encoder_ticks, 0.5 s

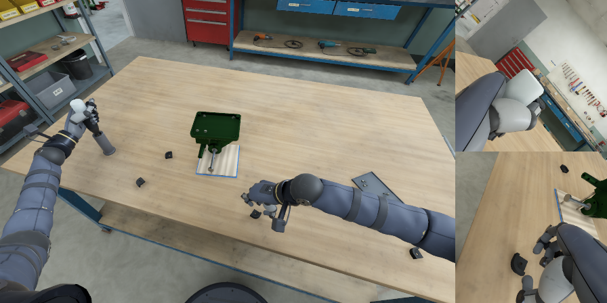R joints 48 42 -80 115 48 -54 12, 405 -55 26, -4 -6 -100, 47 88 -7, 22, tips 17 21 107, 16 73 108, 7 44 74, -10 41 66, -21 39 60. L joints 19 39 12 54 139 -45 -20, 637 513 204, 64 -77 9, -75 -64 -15, 0, tips 36 -65 101, 19 -35 73, 5 -33 72, -8 -28 68, -21 -28 66. Torso joints 690. Base. Head 7 50. Camera 127 10 637, 64 8 -77, 12 -99 0
2595,2525,1139,3361,2593,1437,2186,22,17,21,107,16,73,108,7,44,74,-10,41,66,-21,39,60,2270,2489,2179,2666,3633,1540,1822,0,36,-65,101,19,-35,73,5,-33,72,-8,-28,68,-21,-28,66,690,0,0,2048,2128,2617

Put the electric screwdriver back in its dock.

2595,2525,1139,3361,2593,1437,2186,22,17,21,107,16,73,108,7,43,73,-10,41,66,-21,39,60,2284,2473,2187,2619,3629,1510,1786,0,34,-70,98,22,-44,51,6,-45,56,-11,-44,54,-22,-39,47,690,0,0,2048,2128,2617
